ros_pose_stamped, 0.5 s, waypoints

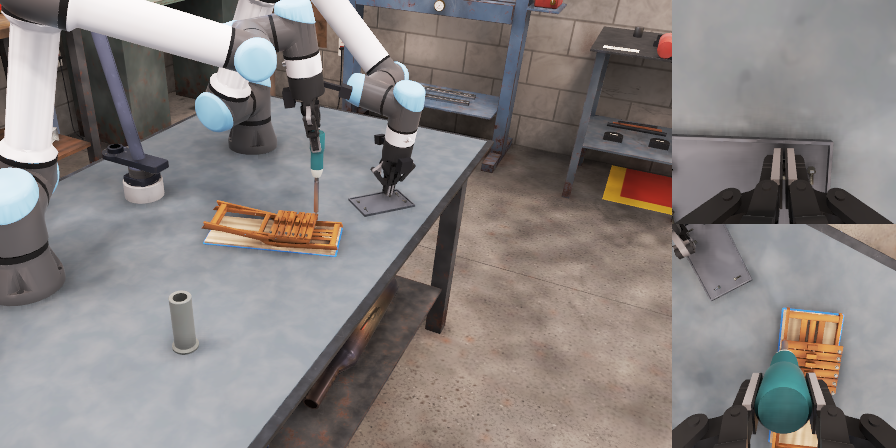R 468 69 237, 14 9 -99, 43 -90 -2, 34. L 560 316 30, -16 12 -98, 59 81 0, 2. Camera 1077 -1069 772, -38 78 -51, 89 45 3
right_pose: {position: {x: 0.4680, y: 0.0693, z: 0.2366}, orientation: {x: -0.972, y: -0.221, z: -0.080, w: 0.026}}
right_gripper: {position: 0.0338}
left_pose: {position: {x: 0.5601, y: 0.3159, z: 0.0299}, orientation: {x: -0.310, y: -0.945, z: -0.032, w: 0.097}}
left_gripper: {position: 0.0018}

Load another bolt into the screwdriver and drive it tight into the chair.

right_pose: {position: {x: 0.4674, y: 0.0697, z: 0.2332}, orientation: {x: -0.972, y: -0.221, z: -0.080, w: 0.026}}
right_gripper: {position: 0.0000}
left_pose: {position: {x: 0.5599, y: 0.3159, z: 0.0289}, orientation: {x: -0.310, y: -0.945, z: -0.032, w: 0.098}}
left_gripper: {position: 0.0000}
